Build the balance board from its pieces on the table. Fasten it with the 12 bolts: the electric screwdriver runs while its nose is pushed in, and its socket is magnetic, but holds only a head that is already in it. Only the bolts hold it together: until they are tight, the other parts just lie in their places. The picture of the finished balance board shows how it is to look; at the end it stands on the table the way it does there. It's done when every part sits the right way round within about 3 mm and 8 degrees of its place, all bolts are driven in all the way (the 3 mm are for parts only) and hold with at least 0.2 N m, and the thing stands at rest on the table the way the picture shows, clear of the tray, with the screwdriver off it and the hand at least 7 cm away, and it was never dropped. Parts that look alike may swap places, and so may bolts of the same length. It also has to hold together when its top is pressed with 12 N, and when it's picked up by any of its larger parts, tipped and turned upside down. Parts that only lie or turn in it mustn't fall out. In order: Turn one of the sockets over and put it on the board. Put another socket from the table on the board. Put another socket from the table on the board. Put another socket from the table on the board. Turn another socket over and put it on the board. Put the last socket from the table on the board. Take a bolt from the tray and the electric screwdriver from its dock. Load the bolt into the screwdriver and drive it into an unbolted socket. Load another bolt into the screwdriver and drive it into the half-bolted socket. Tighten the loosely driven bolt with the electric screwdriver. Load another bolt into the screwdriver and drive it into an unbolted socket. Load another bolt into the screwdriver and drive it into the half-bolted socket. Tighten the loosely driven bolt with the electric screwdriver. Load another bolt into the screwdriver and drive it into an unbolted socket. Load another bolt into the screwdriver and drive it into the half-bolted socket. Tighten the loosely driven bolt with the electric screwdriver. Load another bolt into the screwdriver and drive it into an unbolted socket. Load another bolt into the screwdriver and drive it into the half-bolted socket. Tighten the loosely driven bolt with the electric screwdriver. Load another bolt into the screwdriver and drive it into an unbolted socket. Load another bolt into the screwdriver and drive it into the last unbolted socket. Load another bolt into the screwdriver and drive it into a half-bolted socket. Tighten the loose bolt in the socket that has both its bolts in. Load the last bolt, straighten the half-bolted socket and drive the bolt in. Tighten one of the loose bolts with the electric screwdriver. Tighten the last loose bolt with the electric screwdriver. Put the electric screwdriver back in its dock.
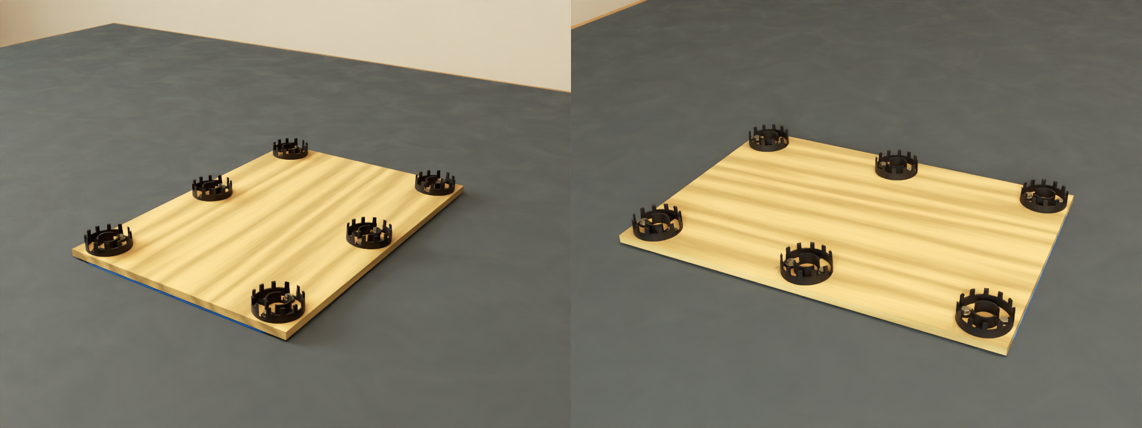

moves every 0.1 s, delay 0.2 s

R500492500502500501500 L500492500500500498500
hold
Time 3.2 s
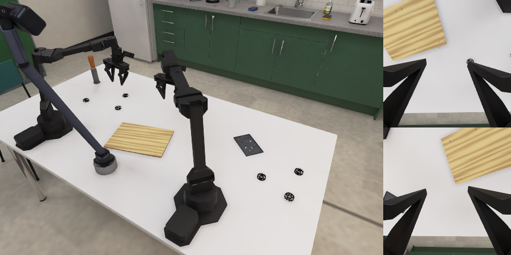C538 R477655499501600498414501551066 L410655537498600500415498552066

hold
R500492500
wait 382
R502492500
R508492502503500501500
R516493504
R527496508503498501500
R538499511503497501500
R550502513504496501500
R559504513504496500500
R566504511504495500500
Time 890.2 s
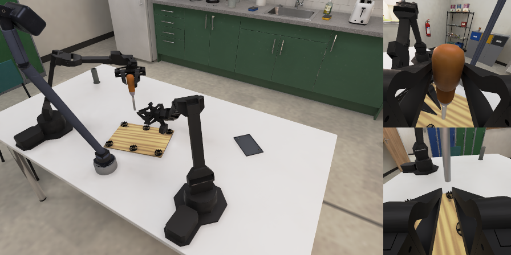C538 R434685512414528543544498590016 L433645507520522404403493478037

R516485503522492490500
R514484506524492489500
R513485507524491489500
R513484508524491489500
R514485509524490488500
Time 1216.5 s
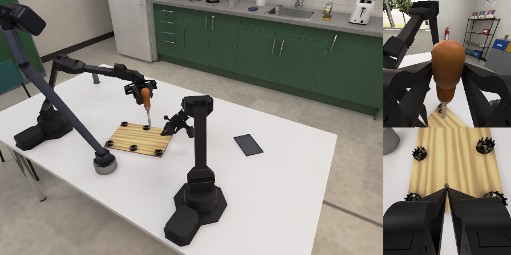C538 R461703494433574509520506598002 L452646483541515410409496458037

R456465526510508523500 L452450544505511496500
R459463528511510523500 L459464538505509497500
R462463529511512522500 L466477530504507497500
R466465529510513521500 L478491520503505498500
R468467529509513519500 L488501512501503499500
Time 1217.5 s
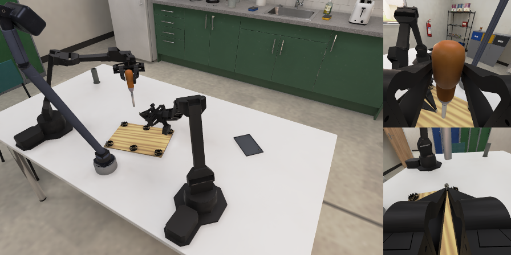C538 R434685511413529541542499591002 L433639505522522405403494476037

R485488510502501503500
hold
hold
hold
hold
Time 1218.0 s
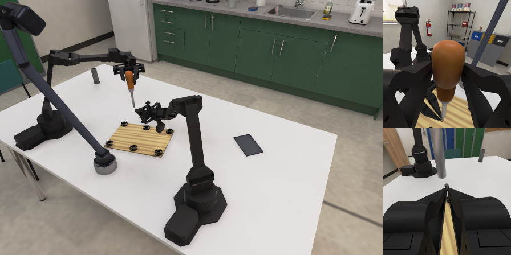C538 R429684515414526544545499589002 L433640505522522405403493476037

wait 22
R496489502
hold
hold
hold
hold
hold
L499492501
L498494503
L498497505
L499499506
L499500506
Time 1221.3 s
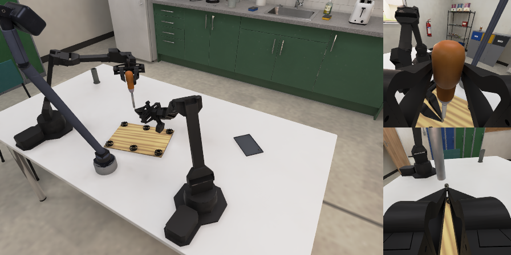C538 R429684515414526544545499589002 L433640505522522405403493477037

L500499504
L499498502
hold
hold
L499494501
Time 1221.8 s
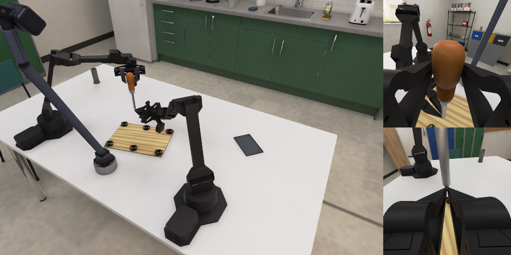C538 R429684515414526544545499589002 L433643507522522405403494476037

hold
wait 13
L499490502500498497500
L498488503500495496500
L498487503500489496500
R495485502502500503500 L498486503501485495500
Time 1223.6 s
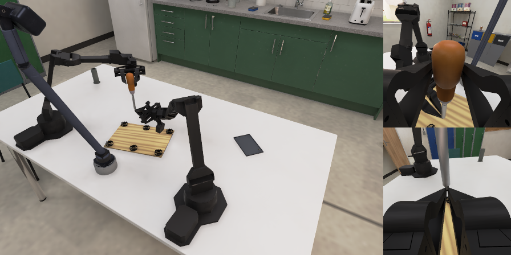C538 R429685515414527544545499589002 L433644507522522405403493476037

L499486501501481495500
L499486500501479495500
L499486501501478495500
L499486501501478495500
L499486501501478495500
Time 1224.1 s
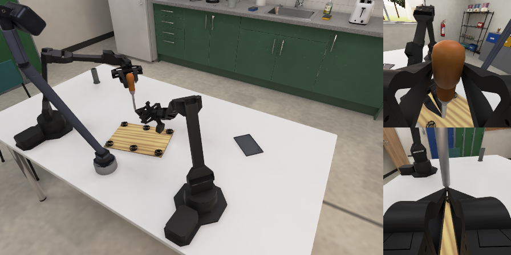C538 R429685515414527544545500589002 L434644508544523413412495453037

L499485501500478495500
L498485501500477495500
L498484501500477495500
L499484501501478495500
R496485501 L499484501501478495500
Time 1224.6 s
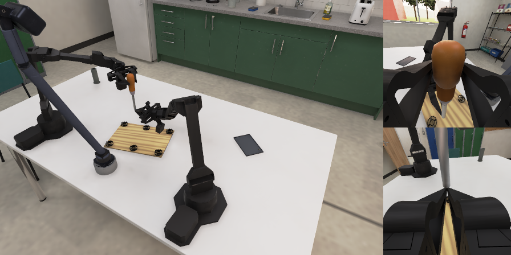C538 R429685515414526544546500589001 L435645509569523431430497429037

L499483502500478494500
L498483502500477494500
L497483502500478494500
L496484501500479495500
L496485501500483496500
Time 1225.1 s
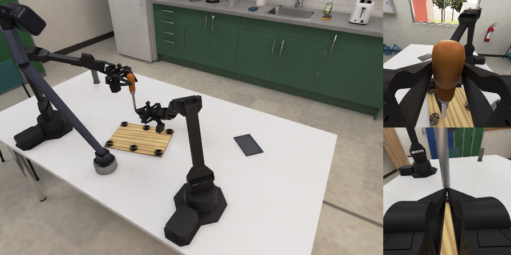C538 R429685515414526544546500589001 L436644511585522453452499413037

L496486500500488497500
L496487500499493497500
hold
L496487499
hold
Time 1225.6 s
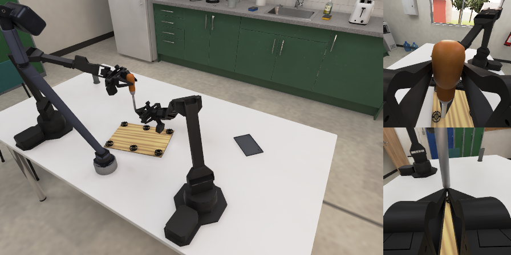C538 R429685515414526544546500589002 L436644512593521470470500405037

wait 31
R496485501
hold
hold
hold
hold
hold
hold
hold
hold
hold
hold
hold
hold
hold
hold
hold
hold
hold
hold
hold
hold
hold
hold
hold
hold
hold
hold
R496485501502500503514
hold
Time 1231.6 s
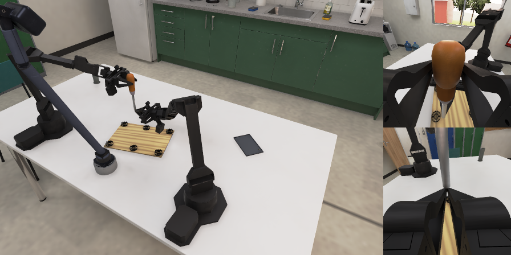C538 R429685515414526544546500589002 L436644512593521471470499405037

hold
R496486501503499502500
hold
hold
hold
R501485500
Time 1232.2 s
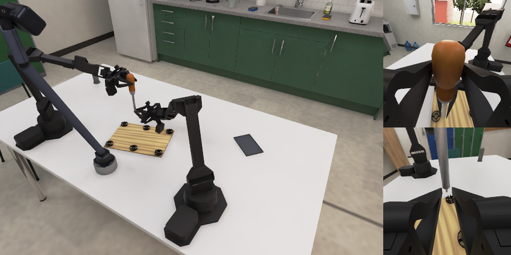C538 R429685515414526544546500589016 L436644512593521471470499405037

R507484499504500501500
R515484497
R524485495505500500500
R534484496506500499500 L501485495500501497500
R542486497508498497500 L508485491500503497500
R548486502511497493500 L517483484499506496500
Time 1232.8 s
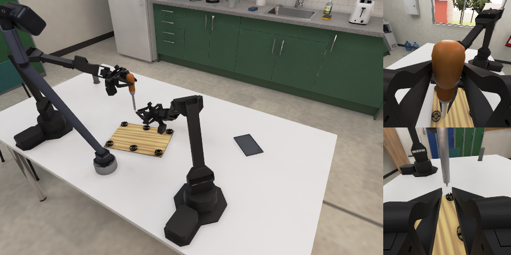C538 R432685513414527544545499589016 L435644512593521471470499405037

R552487510515495490503 L526482476498509495500
R555492515516494486500 L533482466498512494500
R558499517515492483500 L539484456498515495500
R562503518514492480500 L543487449498518495500
R565506516513492479503 L545490445499519495500
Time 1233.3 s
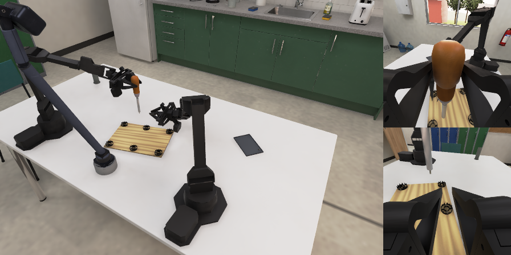C538 R451687515416533542539484591016 L443645506591521463462499407037

R568509513512492478503 L544496443499519495500
R570508512511492477494 L541501440499519495500
R573506509509493477500 L535506437499519496500
R574506507508494477500 L529509435499519496500
R576506504506494478500 L523511437499519497500
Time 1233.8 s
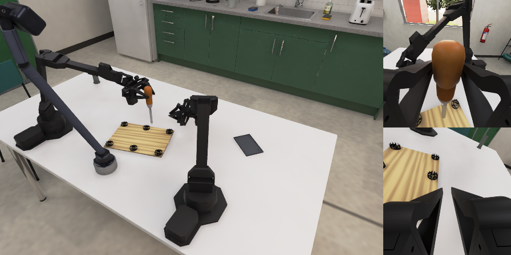C538 R479693519425554538519462590012 L461651483578520440439499421037

R578507501505494478500 L518513442499517497500
R578508497503495478500 L514513452499515497500
R578508493502495478503 L510513462499511496500
R576506490501496479500 L507512477498508497500
R576505488500496479497 L504510491499504497500
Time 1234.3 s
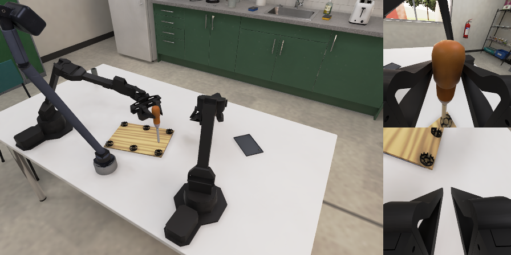C538 R505698517439571535502456590012 L468663464564521426424498435037

R577503486499496480500 L503504500
R578502483498497480495 L503495503498500497500
R578500479497497480500 L502491504
R577498477496498480500
R576496475495498481500
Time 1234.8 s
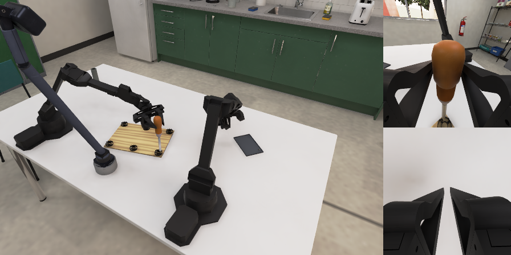C538 R537703509460587529485463592010 L469672460560522423421498439037

R576495474495498481500 L501486502
R575493472494498482500
R573491469493499482500
R570489466492499482500
R568489463492500482500
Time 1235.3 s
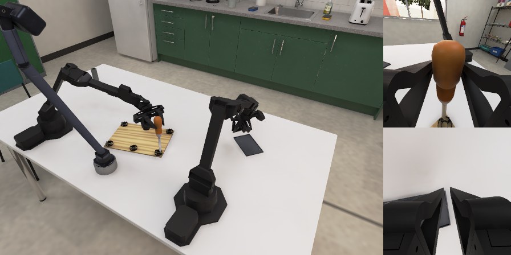C538 R564704497481596519475477594010 L469673460560522423421498438037

R564490463492500484500
R560491466493500485500
R549498471494500488500
R536507477495500491500
R523514486496500494500
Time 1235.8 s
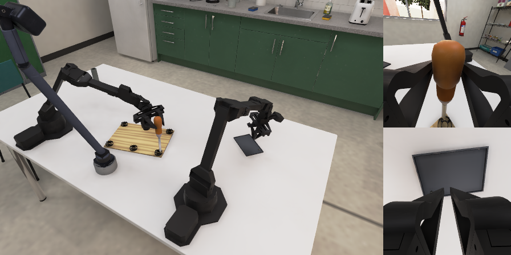C538 R587704482500600506473494596010 L469673460560522423421498438037

R513517493
R506517497
R504513499
R504507499
hold
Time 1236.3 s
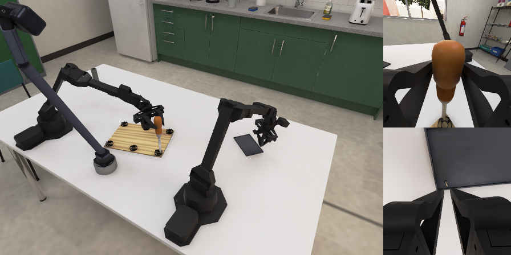C538 R592710479504600502472499596010 L469673460560522423421498438037

hold
hold
hold
hold
hold
hold
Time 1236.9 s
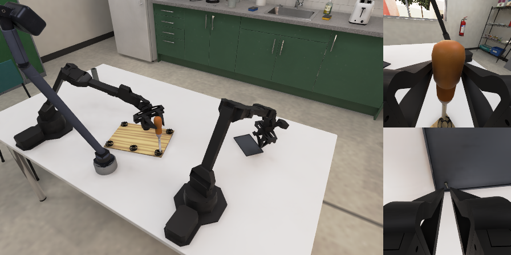C538 R592712479504600502472499596010 L469673460560522423421498438037

hold
hold
hold
hold
hold
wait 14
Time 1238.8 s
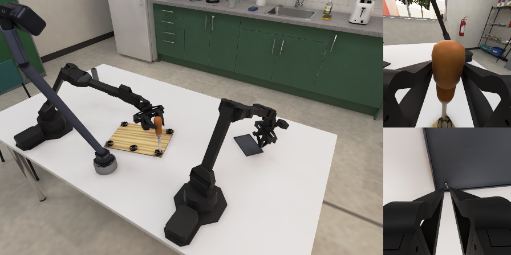C538 R592712479504600502472499596010 L469673460560522423421498438037

hold
hold
hold
hold
hold
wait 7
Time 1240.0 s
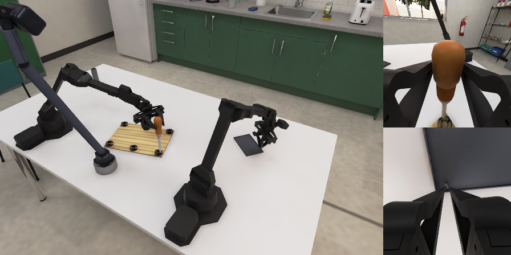C538 R592712479504600502472500596010 L469673460560522423421498438037

hold
hold
hold
hold
hold
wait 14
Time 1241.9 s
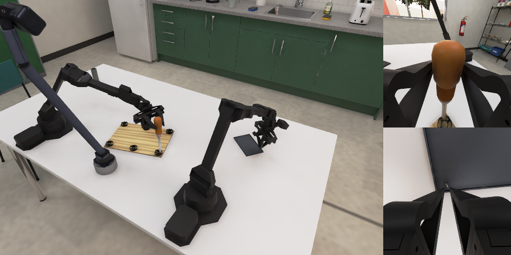C538 R592712479504600502472500596010 L469674460560522423421498438037

hold
hold
hold
hold
hold
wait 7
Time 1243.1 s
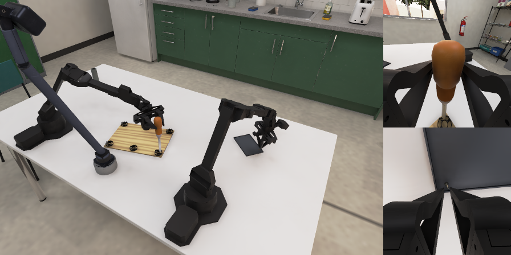C538 R592712479504600502472500596010 L469674460560522423421498438037

hold
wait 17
R503496501501498499500 L503485503
R503497501501497499500 L504487504
R502497502501495499500 L505490505
R502497503501495499500 L506489505
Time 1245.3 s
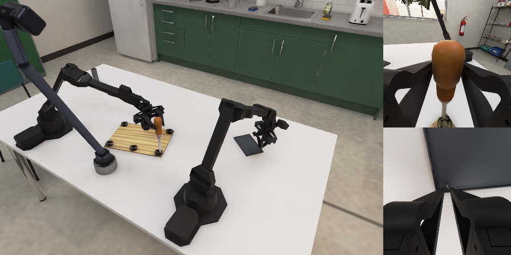C538 R592712479504600502472500596010 L469674460560522423421498438037

R501496504501495498500 L506486504498500496500
R502496505501495498500 L506483502
hold
L505483501
hold
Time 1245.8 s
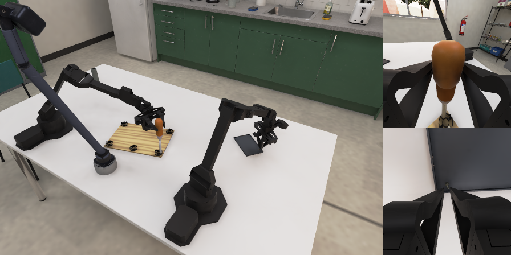C538 R592713479504600502467500594010 L469677461559523423421497439037

hold
L504480500
hold
hold
hold
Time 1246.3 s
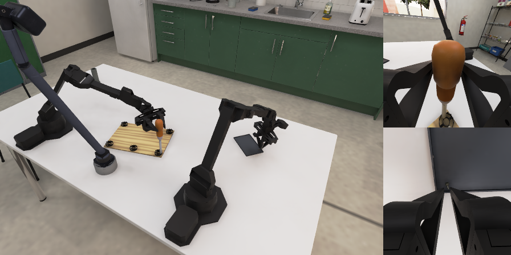C538 R592713479504600501466500594010 L470678461559523422421497439037

hold
hold
hold
hold
hold
hold
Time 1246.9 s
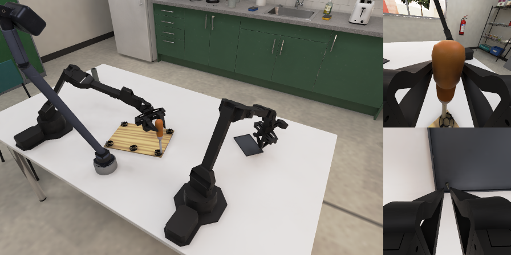C538 R592713479504600501466500594010 L470678461559523423421497439037

hold
hold
hold
hold
hold
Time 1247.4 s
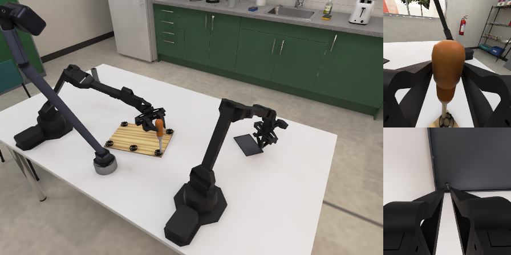C538 R592713479504600501466500594010 L470678461559523423421497439037

hold
hold
hold
hold
hold
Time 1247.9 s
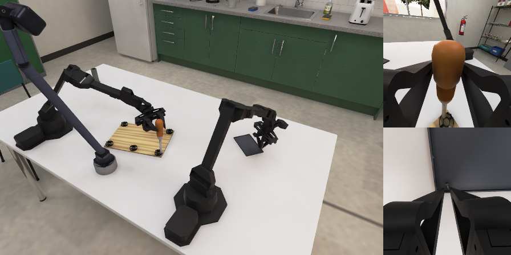C538 R592713479504600501465500594010 L470678461559523423421497439037

hold
hold
hold
hold
hold
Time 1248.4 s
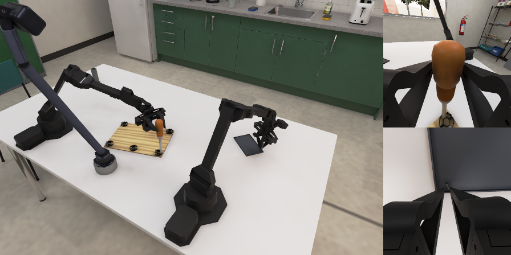C538 R592713479504600501465500594010 L470678461559523423421497439037

hold
R500494504502499499505
R498492503
R496491503 L504476499
R494489502502499499497 L504469497
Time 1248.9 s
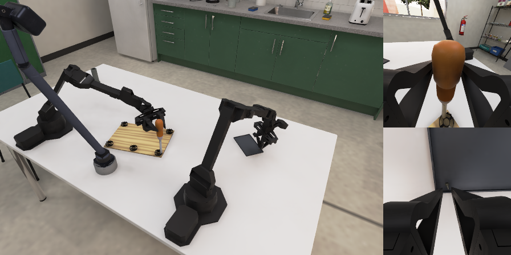C538 R592713479504600502465500594015 L470678461559523423421497439037

R495488503502499498500 L504465497
R496490504 L504465499
R498492504503499497507 L503466501
R500494503 L502467501
R501494503 L501469501
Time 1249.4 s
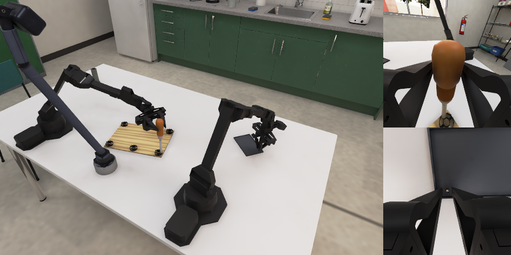C538 R590714478503600501465500594014 L470677461559524423421496438037

R502493503 L500471501
R502492503502500498496 L499473500
R502492503 L498474500
L498475500
R502492502502500498497
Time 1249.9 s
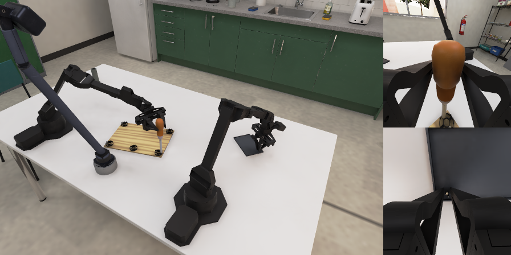C538 R590716478504600502465500594007 L470677461559523423421497439037

L500473499
hold
R502492502501500498509
hold
hold
